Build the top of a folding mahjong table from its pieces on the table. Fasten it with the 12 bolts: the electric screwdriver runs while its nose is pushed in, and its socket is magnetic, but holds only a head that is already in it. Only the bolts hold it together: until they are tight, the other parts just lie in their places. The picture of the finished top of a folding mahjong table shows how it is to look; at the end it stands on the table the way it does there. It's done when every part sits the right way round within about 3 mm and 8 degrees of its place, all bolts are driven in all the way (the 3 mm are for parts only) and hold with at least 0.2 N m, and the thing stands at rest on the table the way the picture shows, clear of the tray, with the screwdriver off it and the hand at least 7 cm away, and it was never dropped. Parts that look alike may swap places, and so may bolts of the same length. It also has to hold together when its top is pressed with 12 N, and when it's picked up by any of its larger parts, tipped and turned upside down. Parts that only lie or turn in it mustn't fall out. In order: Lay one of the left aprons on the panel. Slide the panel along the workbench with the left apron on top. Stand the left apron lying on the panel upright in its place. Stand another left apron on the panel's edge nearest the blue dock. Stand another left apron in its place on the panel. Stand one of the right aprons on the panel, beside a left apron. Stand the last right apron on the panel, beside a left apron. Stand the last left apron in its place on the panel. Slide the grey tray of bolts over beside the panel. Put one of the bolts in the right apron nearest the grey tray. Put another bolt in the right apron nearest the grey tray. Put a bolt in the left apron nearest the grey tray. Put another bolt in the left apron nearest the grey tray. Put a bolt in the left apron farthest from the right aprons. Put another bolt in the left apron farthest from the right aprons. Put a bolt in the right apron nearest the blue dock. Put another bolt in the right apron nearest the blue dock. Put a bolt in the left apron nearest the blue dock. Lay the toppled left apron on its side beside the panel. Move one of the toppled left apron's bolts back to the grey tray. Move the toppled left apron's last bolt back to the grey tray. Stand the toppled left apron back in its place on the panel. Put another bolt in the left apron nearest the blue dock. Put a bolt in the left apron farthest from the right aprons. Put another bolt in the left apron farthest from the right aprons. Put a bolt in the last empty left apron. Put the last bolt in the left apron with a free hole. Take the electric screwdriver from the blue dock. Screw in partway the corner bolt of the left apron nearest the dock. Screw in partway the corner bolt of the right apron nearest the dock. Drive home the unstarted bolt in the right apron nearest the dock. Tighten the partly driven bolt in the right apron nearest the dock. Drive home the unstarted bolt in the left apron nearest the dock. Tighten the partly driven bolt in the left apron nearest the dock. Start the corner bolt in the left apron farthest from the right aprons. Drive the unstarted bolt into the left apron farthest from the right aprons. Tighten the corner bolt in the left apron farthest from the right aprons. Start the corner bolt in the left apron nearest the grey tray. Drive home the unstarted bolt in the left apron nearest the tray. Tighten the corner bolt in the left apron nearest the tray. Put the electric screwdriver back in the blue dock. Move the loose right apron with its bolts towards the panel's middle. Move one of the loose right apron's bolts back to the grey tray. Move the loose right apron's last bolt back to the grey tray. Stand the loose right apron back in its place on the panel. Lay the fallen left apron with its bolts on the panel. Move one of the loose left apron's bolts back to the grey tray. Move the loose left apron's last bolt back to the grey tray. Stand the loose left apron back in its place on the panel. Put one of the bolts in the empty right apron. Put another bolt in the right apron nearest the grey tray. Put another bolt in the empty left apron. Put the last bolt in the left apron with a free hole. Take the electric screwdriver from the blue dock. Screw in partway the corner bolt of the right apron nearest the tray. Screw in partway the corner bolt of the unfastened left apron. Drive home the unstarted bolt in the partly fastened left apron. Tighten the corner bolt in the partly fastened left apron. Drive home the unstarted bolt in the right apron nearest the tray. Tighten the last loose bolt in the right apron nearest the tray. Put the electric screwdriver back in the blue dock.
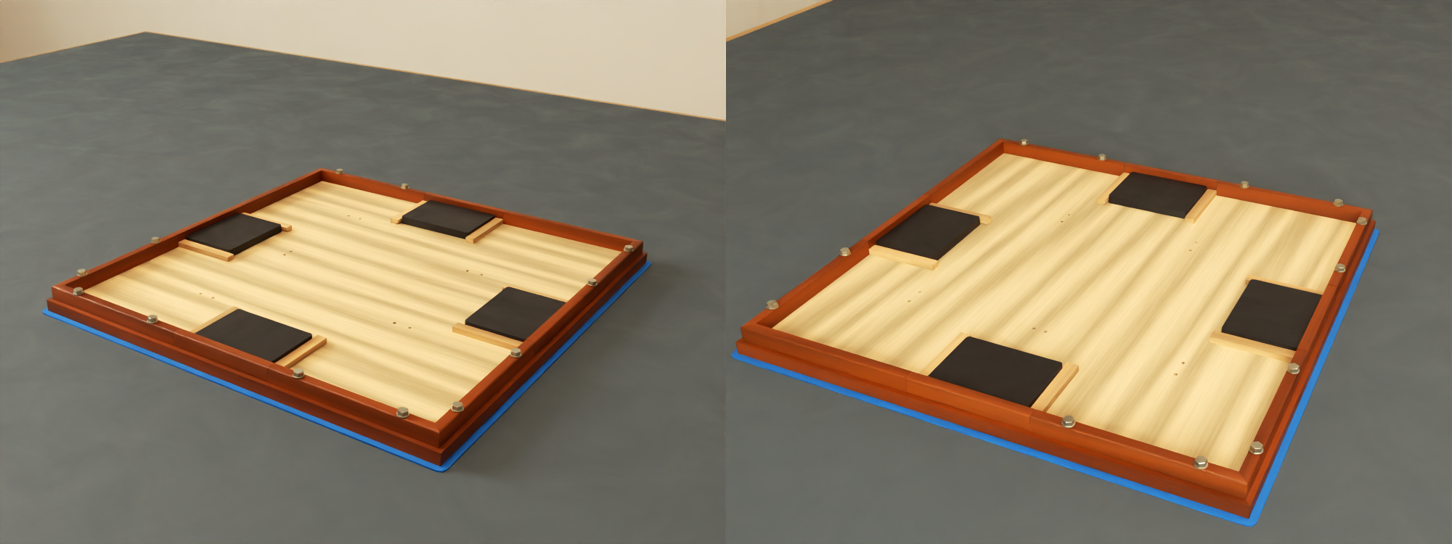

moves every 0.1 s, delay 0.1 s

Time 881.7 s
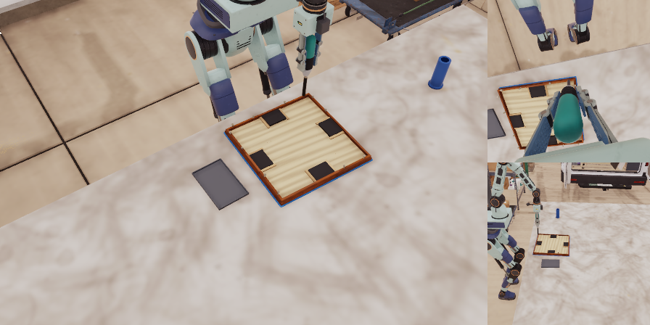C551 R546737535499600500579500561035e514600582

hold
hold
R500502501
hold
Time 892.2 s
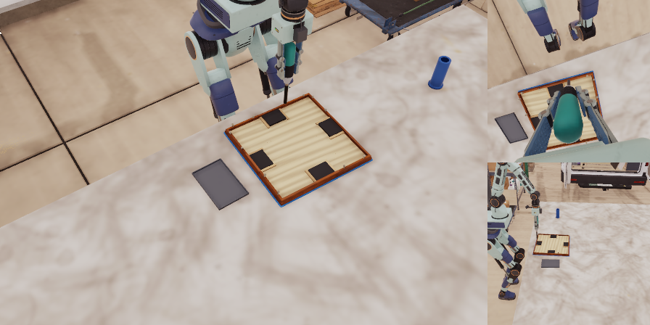C551 R531736526499600501586500551035e511601581

hold
hold
hold
R500503500
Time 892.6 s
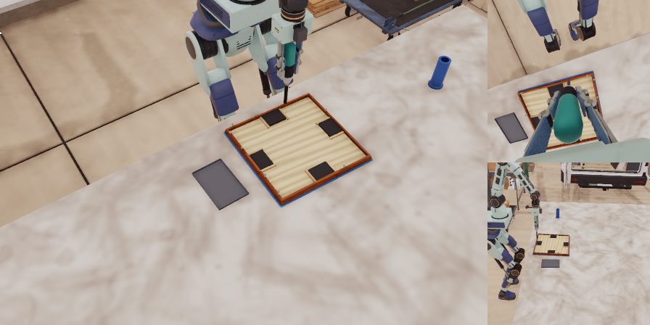C551 R531736526499600501586500551035e511601581

hold
hold
hold
hold
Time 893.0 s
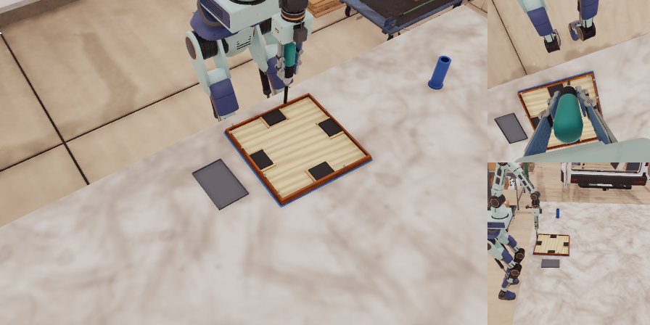C551 R531736526499600501586500551035e511601580

R500503500
hold
hold
hold
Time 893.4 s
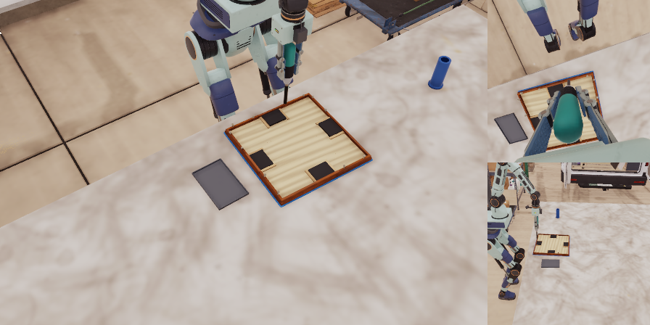C551 R531737526499600501586500551035e511601580

hold
R500503501
hold
hold
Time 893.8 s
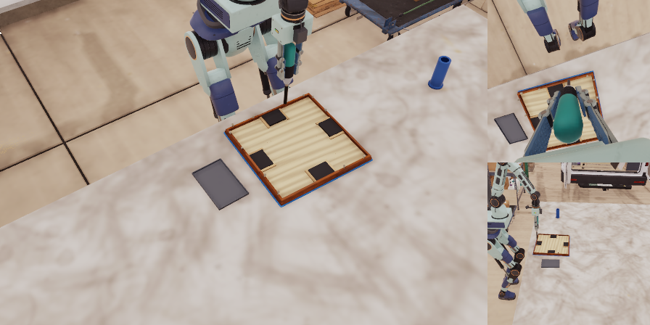C551 R531737526499600501586500551035e511601580

hold
R500503500
hold
hold
